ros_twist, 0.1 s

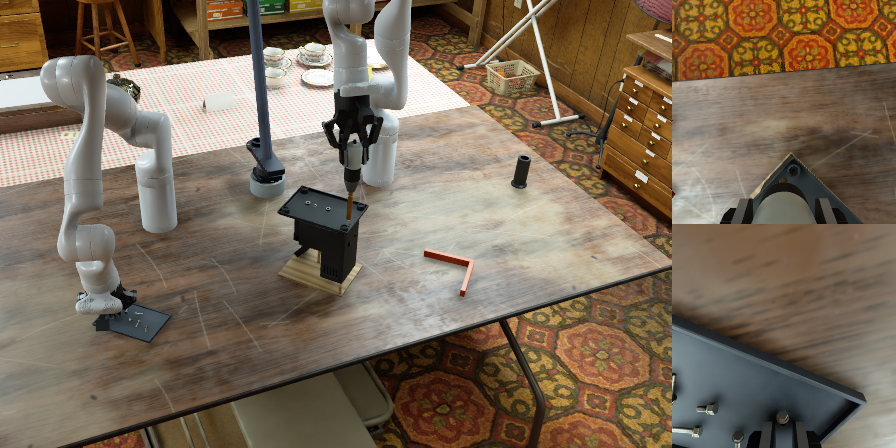R 390 -518 31, -39 11 -92, -29 -96 0, 10. L 484 22 383, 29 -3 -96, -9 -100 0, 36. Camera 1738 -633 1211, -73 36 -58, 41 91 5

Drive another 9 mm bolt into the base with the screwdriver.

right_twist: {linear: {x: 0.000, y: 0.000, z: 0.000}, angular: {x: 0.00, y: 0.00, z: 0.00}}
right_gripper: {position: 0.010}
left_twist: {linear: {x: 0.000, y: 0.000, z: 0.000}, angular: {x: 0.00, y: 0.00, z: 0.00}}
left_gripper: {position: 0.000}
